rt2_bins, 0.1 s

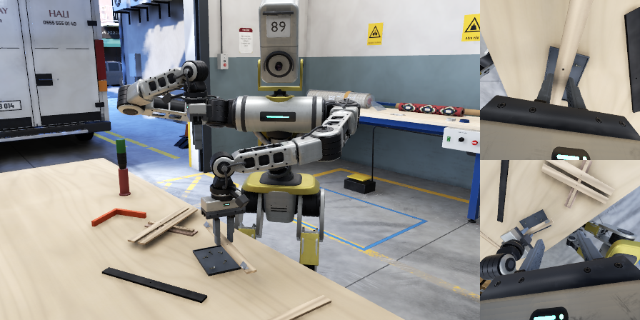R 307 -221 1069, 1 0 -100, -93 -37 -1, 64. L 450 -112 836, 0 0 -100, 56 -83 0, 26. Base. Camera 1431 117 1306, -95 -18 -24, -18 98 -1

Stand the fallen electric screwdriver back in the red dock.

0 128 128 128 127 129 127 108 128 128 128 128 128 127 217 128 128 115
